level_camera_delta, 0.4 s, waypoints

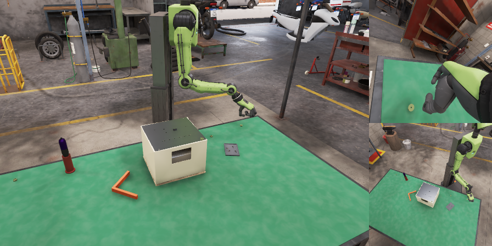R 411 771 1430, 7 100 -2, 94 -8 -32, 16, tips 17 25 106, 17 69 108, 7 43 74, -10 40 66. Base. Camera 846, 0 49 87, 100 -1 0

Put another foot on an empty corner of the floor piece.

R465535512508508503499t500500500i500500500m500500500r500500500 B500500500
